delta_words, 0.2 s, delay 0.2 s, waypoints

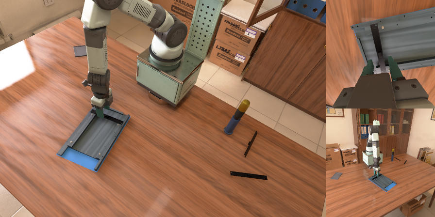R -171 883 660, 0 100 0, -36 0 -93, 44. Camera 1703, 10 78 62, 99 -12 0

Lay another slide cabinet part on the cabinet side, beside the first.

R right 10 up 10 near 20 tipaway 0
